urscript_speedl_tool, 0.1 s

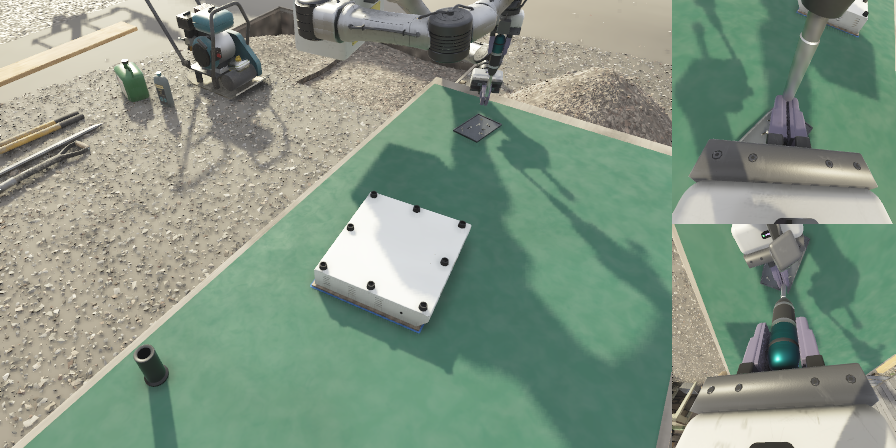R 473 589 1332, 0 100 -1, 96 0 -27, 31. L 476 764 1345, -19 34 -92, -98 0 21, 1. Base. Camera 878, 0 70 71, 100 1 0

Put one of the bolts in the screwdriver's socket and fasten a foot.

speedl(in_tool([0.000, 0.000, 0.000, -0.01, 0.01, -0.24]), a=5) # right
rq_move(255) # right
speedl(in_tool([0.000, 0.000, 0.000, 0.00, 0.00, 0.00]), a=5) # left
rq_move(255) # left
set_base([0.000, 0.000, 0.00])
